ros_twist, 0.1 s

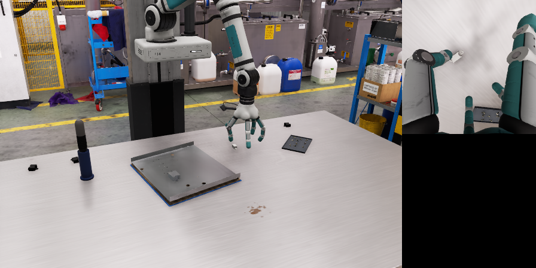R 526 213 45, 0 1 -100, 7 100 1, 108, tips 0 -62 147, 111 -36 131, 36 50 147, -36 50 147, -109 -35 133. Base. Camera 1702 -468 650, -85 35 -40, 38 93 0

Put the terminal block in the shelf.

twist: {linear: {x: 0.002, y: -0.016, z: 0.035}, angular: {x: 0.00, y: 0.00, z: 0.00}}
gripper: {position: 0.091}
thumb: {thumb_x: 0.000, thumb_y: 0.032, thumb_z: 0.000}
index: {index_x: 0.000, index_y: 0.000, index_z: 0.000}
middle: {middle_x: -0.020, middle_y: -0.032, middle_z: 0.000}
ring: {ring_x: 0.019, ring_y: -0.030, ring_z: 0.000}
little: {little_x: 0.000, little_y: 0.000, little_z: 0.000}
cmd_vel: {linear: {x: 0.000, y: 0.000}, angular: {z: 0.00}}
